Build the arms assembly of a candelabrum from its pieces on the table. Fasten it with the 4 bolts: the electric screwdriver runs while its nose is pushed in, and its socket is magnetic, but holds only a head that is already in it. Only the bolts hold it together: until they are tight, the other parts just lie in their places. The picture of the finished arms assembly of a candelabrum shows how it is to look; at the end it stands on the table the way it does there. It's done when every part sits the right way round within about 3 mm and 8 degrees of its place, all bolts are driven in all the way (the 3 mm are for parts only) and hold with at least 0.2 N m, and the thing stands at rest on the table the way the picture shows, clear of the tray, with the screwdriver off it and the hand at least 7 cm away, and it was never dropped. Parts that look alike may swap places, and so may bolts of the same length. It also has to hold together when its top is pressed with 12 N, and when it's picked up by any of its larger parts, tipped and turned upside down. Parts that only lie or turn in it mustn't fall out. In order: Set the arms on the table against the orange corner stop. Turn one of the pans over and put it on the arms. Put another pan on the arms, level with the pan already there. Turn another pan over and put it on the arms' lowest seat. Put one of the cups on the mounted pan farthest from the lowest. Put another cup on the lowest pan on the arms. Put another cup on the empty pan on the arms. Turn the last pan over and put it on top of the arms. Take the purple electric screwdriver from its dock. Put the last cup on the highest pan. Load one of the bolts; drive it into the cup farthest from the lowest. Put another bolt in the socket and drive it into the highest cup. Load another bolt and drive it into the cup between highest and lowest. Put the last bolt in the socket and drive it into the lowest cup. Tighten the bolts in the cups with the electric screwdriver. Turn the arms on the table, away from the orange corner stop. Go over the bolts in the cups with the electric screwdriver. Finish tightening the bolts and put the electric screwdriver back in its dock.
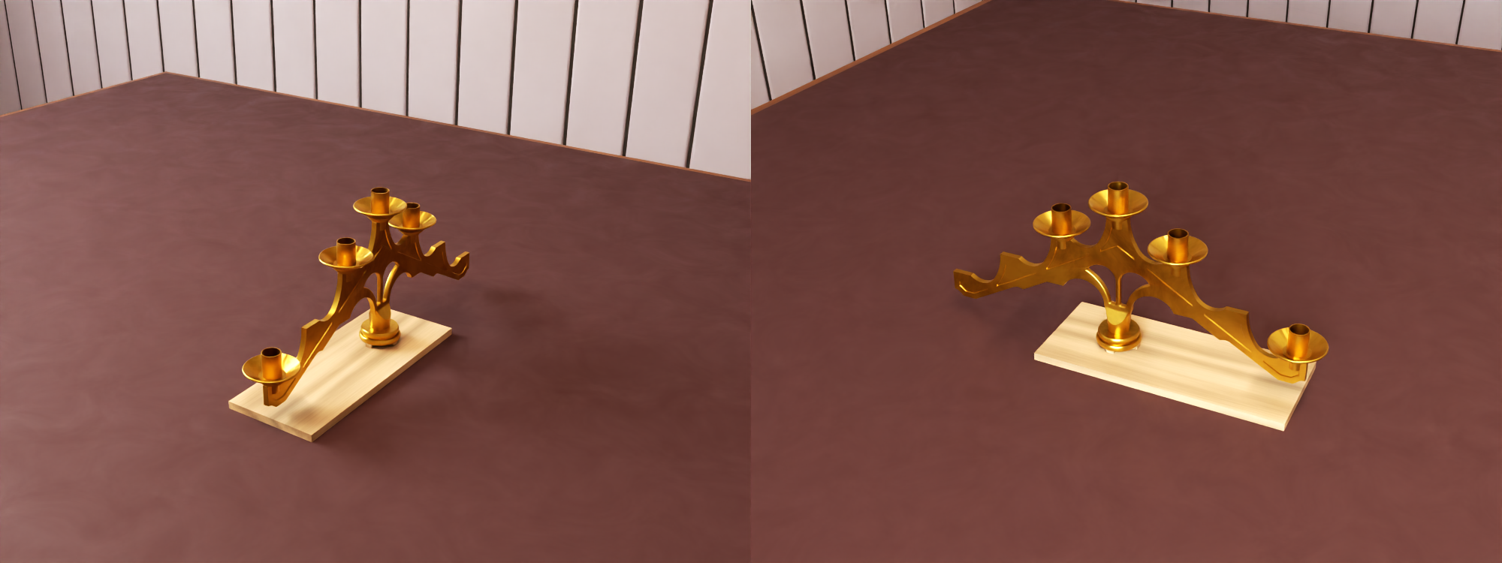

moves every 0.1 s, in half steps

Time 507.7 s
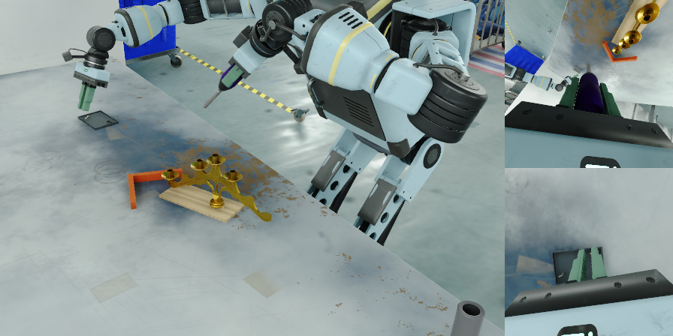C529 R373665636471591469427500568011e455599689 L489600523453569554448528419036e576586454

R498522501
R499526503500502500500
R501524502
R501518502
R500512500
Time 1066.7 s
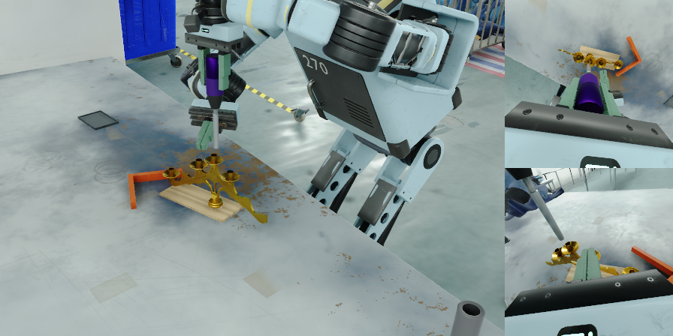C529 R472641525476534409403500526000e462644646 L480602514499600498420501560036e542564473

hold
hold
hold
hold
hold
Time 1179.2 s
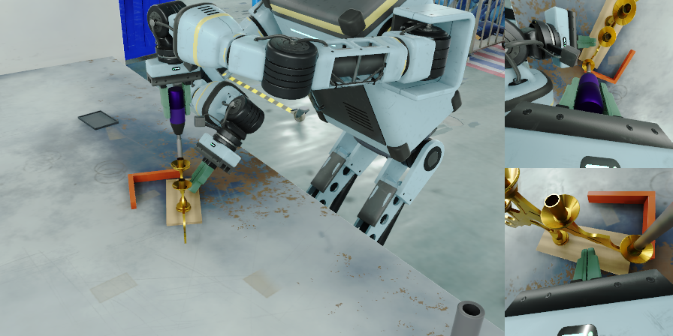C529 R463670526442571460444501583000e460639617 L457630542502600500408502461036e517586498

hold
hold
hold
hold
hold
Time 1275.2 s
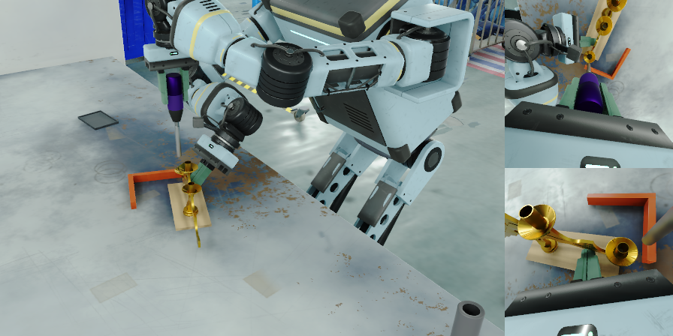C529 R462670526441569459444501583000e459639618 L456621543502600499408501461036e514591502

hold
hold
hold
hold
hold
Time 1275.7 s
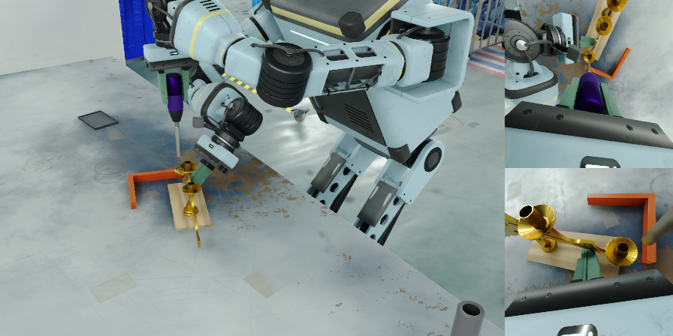C529 R462670526441569459444501583000e459639618 L456621543502600499408501461036e514591502

hold
hold
hold
hold
hold
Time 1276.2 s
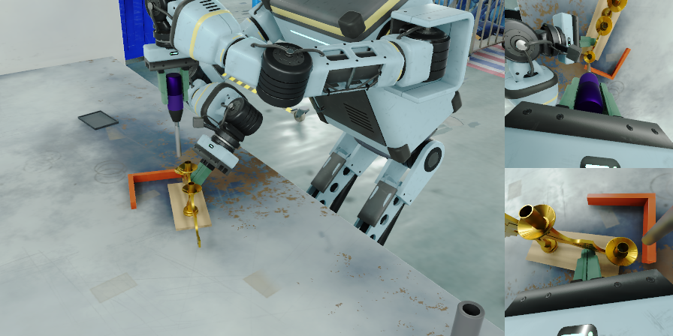C529 R462670526441569459444501583000e459639618 L456621543502600499408501461036e514591502

hold
hold
hold
hold
hold
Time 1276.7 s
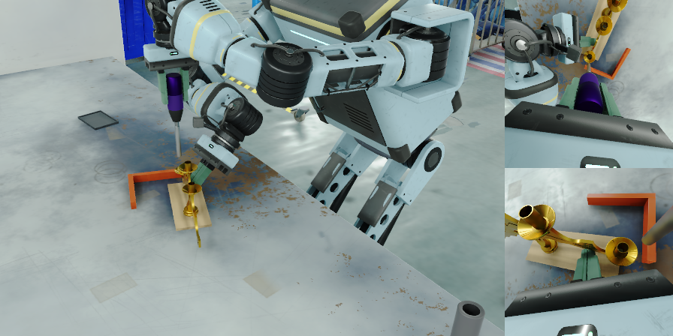C529 R462670526441569459444501583000e459639618 L456621543502600499408501461036e514591502

hold
hold
hold
hold
hold
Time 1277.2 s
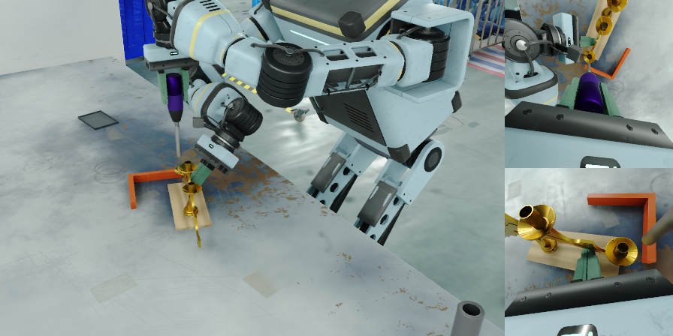C529 R462670526441569459444501583000e459639618 L456621543502600499408501461036e514591502

hold
hold
hold
hold
hold
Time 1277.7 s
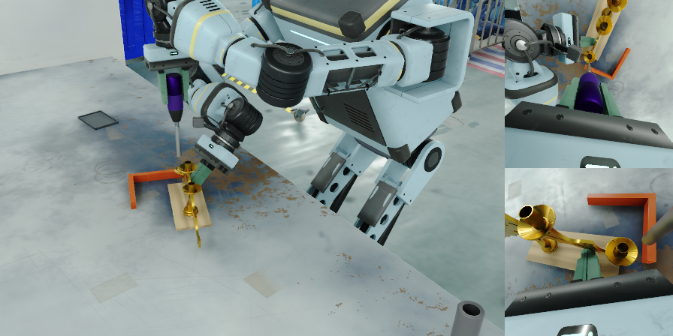C529 R462670526441569459444501583000e459639618 L456621543502600499408501461036e514591502

hold
hold
hold
hold
hold
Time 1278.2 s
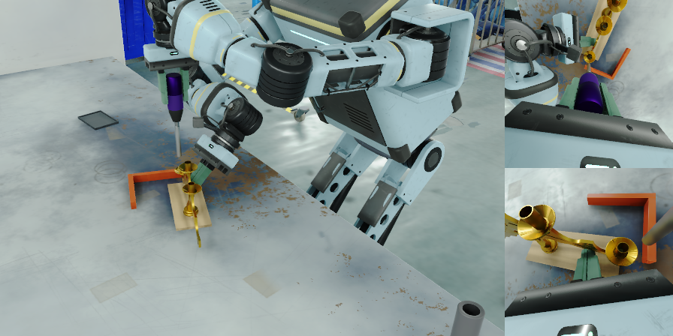C529 R462670526441569459444501583000e459639618 L456621543502600499408501461036e514591502

hold
hold
hold
hold
hold
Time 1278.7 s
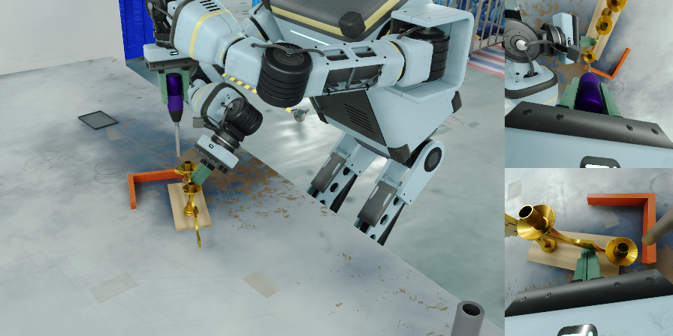C529 R462670526441569459444501583000e459639618 L456621543502600499408501461036e514591502

hold
hold
hold
hold
hold
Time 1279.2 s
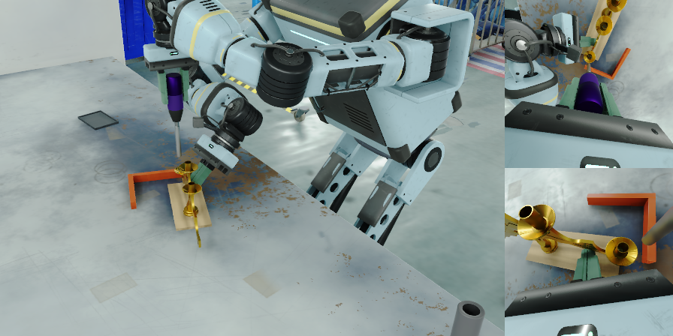C529 R462670526441569459444501583000e459639618 L456621543502600499408501461036e514591502

hold
hold
hold
hold
hold
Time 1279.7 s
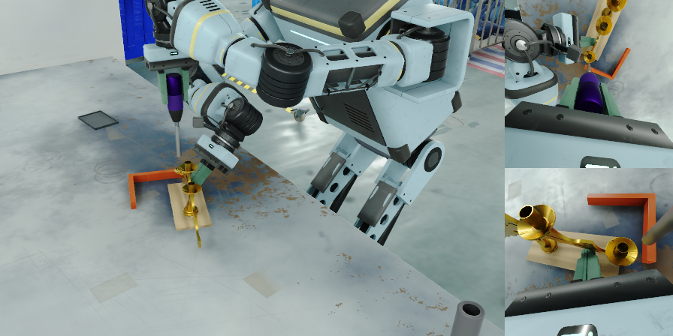C529 R462670526441569459444501583000e459639618 L456621543502600499408501461036e514591502

hold
hold
hold
hold
hold
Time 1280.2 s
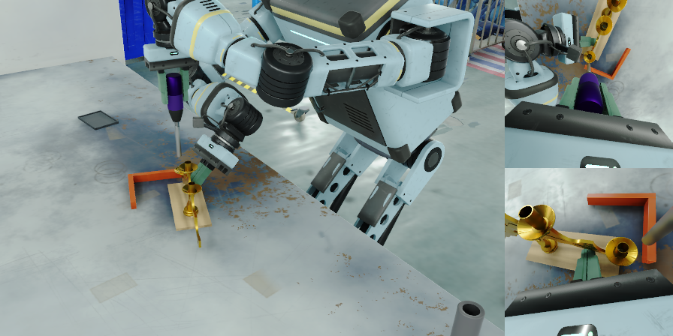C529 R462670526441569459444501583000e459639618 L456621543502600499408501461036e514591502

hold
hold
hold
hold
hold
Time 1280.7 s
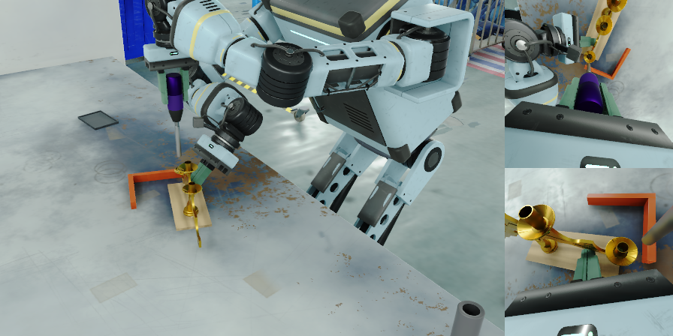C529 R462670526441569459444501583000e459639618 L456621543502600499408501461036e514591502

hold
hold
hold
hold
hold
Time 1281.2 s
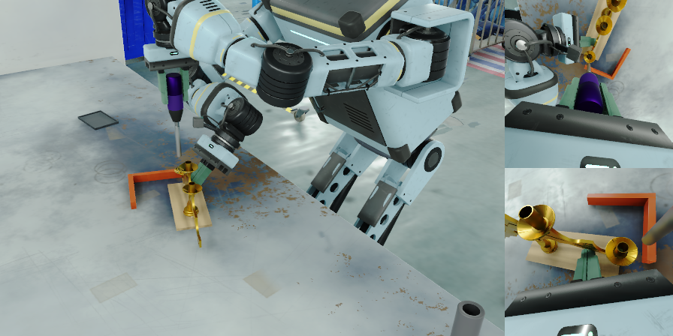C529 R462670526441569459444501583000e459639618 L456621543502600499408501461036e514591502

hold
hold
hold
hold
hold
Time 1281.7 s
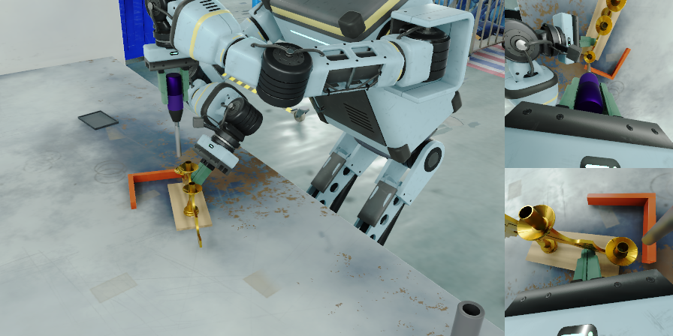C529 R462670526441569459444501583000e459639618 L456621543502600499408501461036e514591502

hold
hold
hold
hold
hold
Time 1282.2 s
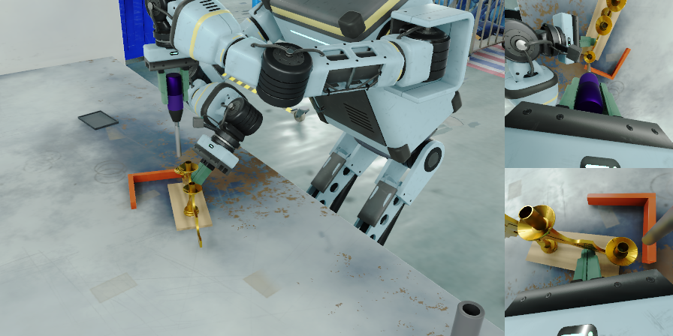C529 R462670526441569459444501583000e459639618 L456621543502600499408501461036e514591502

hold
hold
hold
hold
hold
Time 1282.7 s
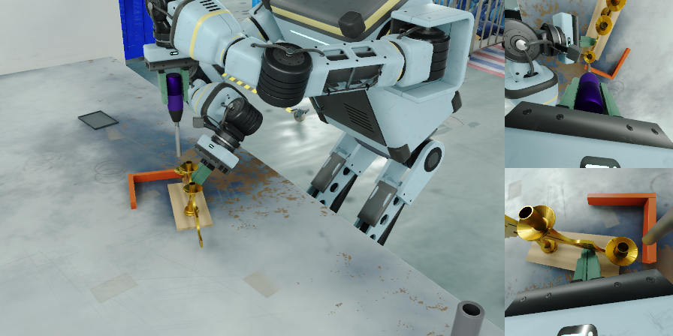C529 R462670526441569459444501583000e459639618 L456621543502600499408501461036e514591502

hold
hold
hold
hold
hold
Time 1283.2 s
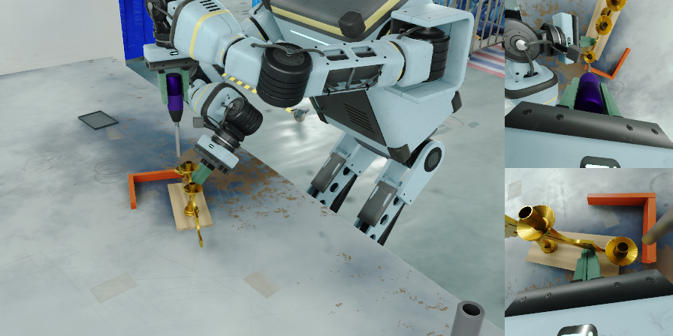C529 R462670526441569459444501583000e459639618 L456621543502600499408501461036e514591502

hold
hold
hold
hold
hold
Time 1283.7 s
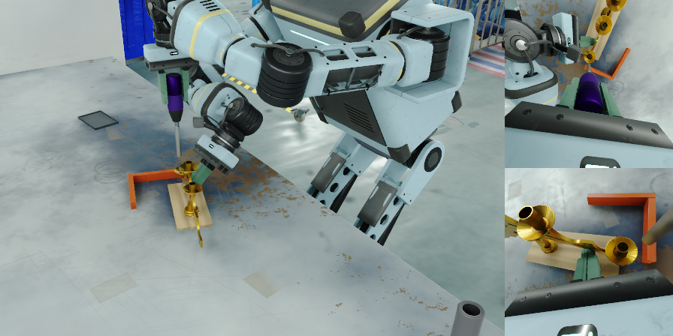C529 R462670526441569459444501583000e459639618 L456621543502600499408501461036e514591502

hold
hold
hold
hold
hold
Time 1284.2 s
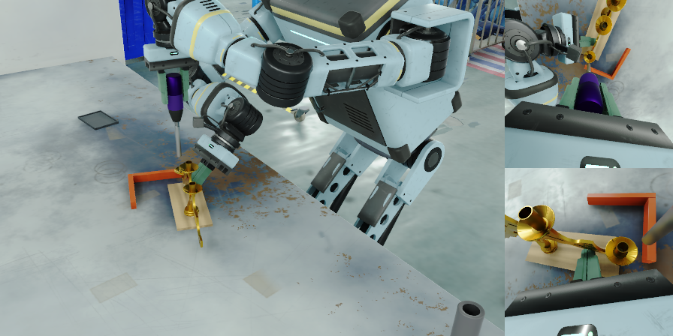C529 R462670526441569459444501583000e459639618 L456621543502600499408501461036e514591502

hold
hold
hold
hold
hold
